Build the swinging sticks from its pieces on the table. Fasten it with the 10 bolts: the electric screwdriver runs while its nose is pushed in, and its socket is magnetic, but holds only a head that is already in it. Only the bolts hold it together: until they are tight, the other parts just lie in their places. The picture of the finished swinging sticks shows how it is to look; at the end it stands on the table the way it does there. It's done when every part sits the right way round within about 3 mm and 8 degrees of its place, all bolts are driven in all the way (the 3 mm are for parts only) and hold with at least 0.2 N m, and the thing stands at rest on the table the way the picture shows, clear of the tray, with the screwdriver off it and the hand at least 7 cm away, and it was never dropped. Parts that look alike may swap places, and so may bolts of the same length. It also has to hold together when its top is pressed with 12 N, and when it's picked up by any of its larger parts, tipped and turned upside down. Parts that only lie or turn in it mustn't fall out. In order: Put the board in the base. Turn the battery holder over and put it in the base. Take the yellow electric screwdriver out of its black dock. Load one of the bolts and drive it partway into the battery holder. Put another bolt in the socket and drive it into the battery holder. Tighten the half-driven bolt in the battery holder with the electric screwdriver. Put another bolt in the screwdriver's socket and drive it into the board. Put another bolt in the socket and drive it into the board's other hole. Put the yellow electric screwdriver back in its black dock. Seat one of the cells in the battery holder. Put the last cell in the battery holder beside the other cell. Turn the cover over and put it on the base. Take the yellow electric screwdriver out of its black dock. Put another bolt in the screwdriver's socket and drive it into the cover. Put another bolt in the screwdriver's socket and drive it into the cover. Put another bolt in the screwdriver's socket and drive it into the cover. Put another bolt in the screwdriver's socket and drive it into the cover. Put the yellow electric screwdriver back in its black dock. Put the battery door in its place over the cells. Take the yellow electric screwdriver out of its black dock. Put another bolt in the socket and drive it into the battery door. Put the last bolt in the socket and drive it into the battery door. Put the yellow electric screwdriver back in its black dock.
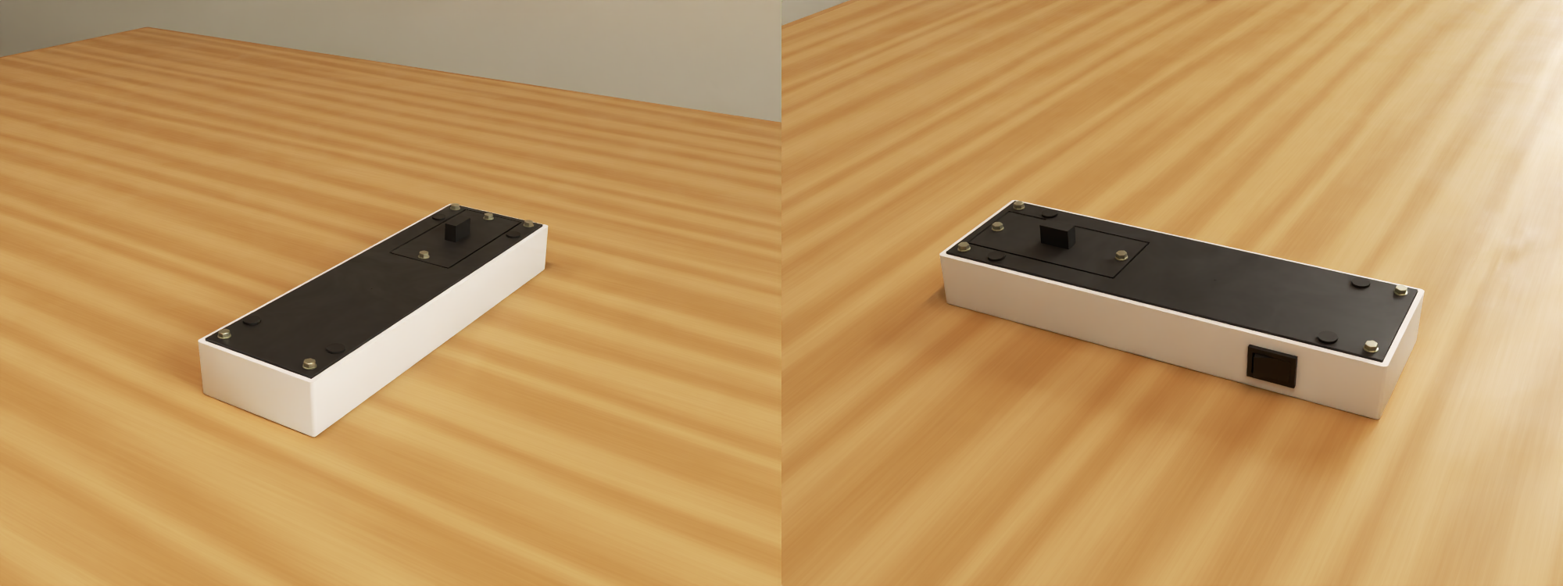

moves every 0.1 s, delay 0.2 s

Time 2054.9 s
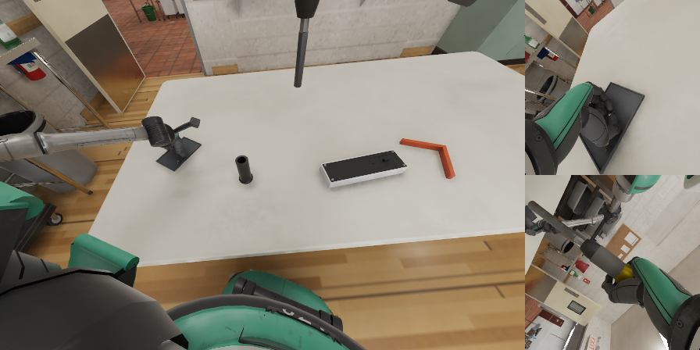C555 R499494326442508581419507441000t535561604i520535571m505535571r491530566l478529564e597534259 L413622363499600503547503412001t517465606i518441607m506456574r490460566l479461559e379535279 E520546

Lt501501501
hold
Ri501509486
hold
Rr498512485
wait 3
Rl500510483
Rr498512486 Lt500497500i500504500
Lt500496500i501505500
hold
Li501505500
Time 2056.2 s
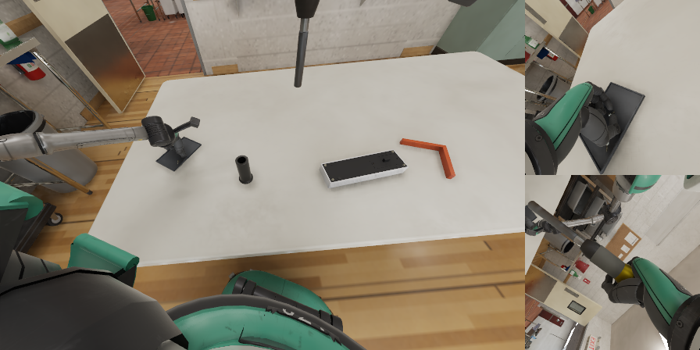C555 R499494326442508581419507441000t535561604i520535571m505535571r491530566l479529564e597534259 L413622363499600503547503412001t518465606i518441608m506456574r490460566l479461559e379535279 E520546

Lt500499500i500504500
Lt500497500
Lt500501500i499500500
Lt500500499i500501499m500500499r500500499l500500499
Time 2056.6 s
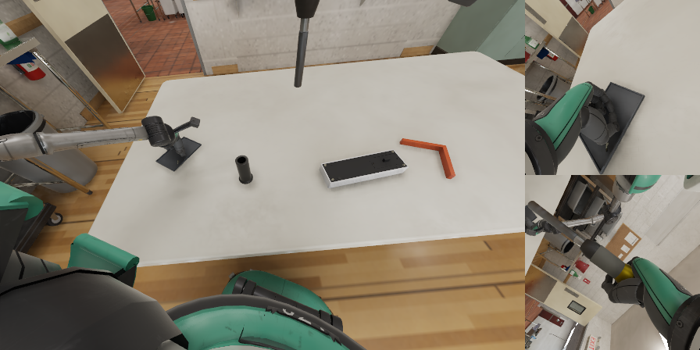C555 R499494326442508581419507441000t535561604i520535571m505535571r491530566l479529564e597534259 L413622363499600503547503412000t518461606i519448608m506456574r490460566l479461559e379535279 E520546

Rr499512486 Lm500500498r500500498l500500498
Lt500499499m500500497
Lt500499500r500500498l500500498
L500498499
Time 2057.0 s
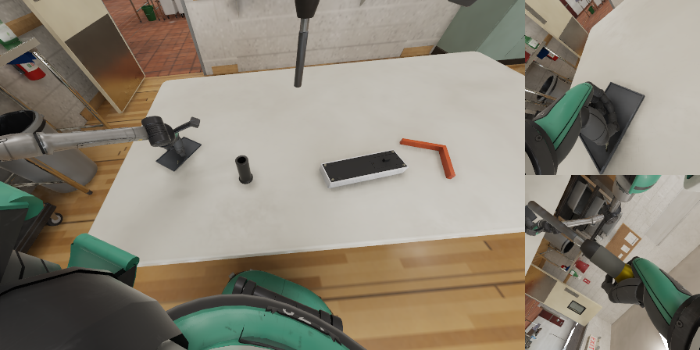C555 R499494326442508581419507441000t535561604i520535571m505535571r491530566l479529564e597534259 L413622363499600503547503412000t518461606i519448607m507456573r490460565l479461558e379535279 E520546

Rm500510483 L500496499
L500491500m500500499
L500487500i500502500
L500487500
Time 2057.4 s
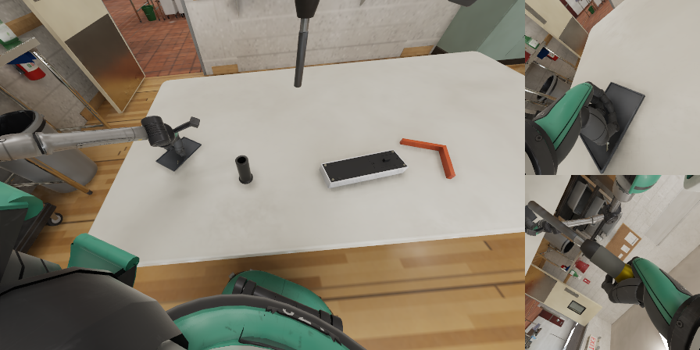C555 R499494326442508581419507441000t535561604i520535571m505535571r491530566l479529564e597534259 L413622363499600503547503412000t518461606i519448607m507456571r490460563l478461557e379535278 E520546

L500490500
L500494500
Rl499509484
hold
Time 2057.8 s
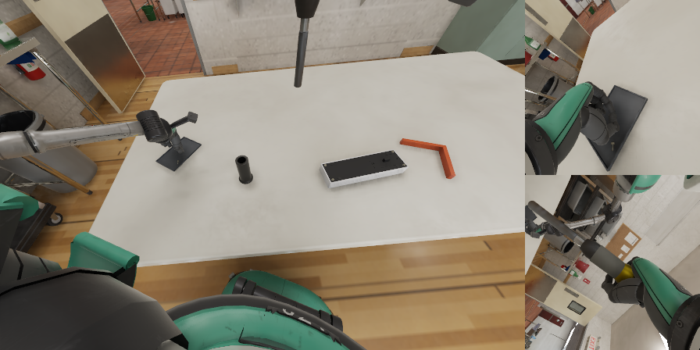C555 R499494326442508581419507441000t535561604i520535571m506535571r491530566l479529564e597534259 L413618363499600503547503412000t518461606i519448608m507456570r490460563l478461557e378534277 E520546

hold
Ri500509486
Rm499510483
Li500501499
Rr498513487
Ri501509486
hold
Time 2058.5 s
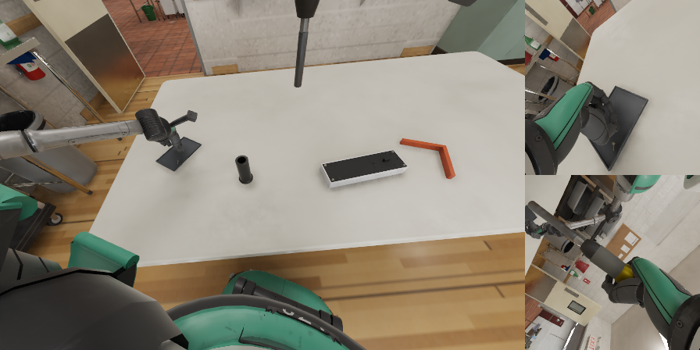C555 R499494326442508581419507441000t535561604i519535571m506535571r491530566l478529564e597534259 L413617363499600503547503412000t518461606i519448608m507456570r490460563l478461557e378534276 E520546

hold
hold
Rl500509483
hold
hold
Rr498512486
hold
hold
hold
Ri502509486
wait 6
Rr499512486
hold
Ri501509486
hold
hold
L500499499
L499498499500498500500
L499497498500494501500
L498496497501490501500
L498495495501487500500
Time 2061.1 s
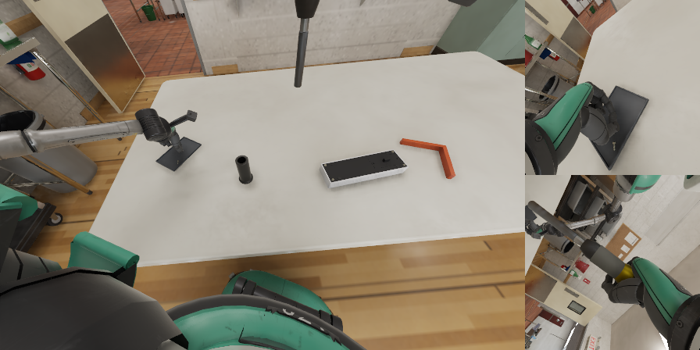C555 R499494326442508581419507441000t535561604i520535571m506535571r491530566l479529564e597534259 L412617363498600503549503413000t518461606i519448608m507456570r490460563l478461557e378534276 E520546

L497495494500485500500
Rr498512486 L496494494500483500500
Rl499509483 L496494493500483501500
L496494493500483501500i501502499
